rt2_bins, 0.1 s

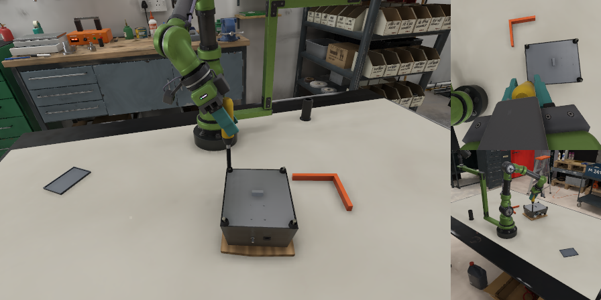R 315 -10 226, 11 49 -86, 98 -21 0, 35. Camera 825 -128 505, -82 16 -56, 22 97 -4

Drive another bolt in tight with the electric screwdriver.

0 130 128 133 128 128 128 255
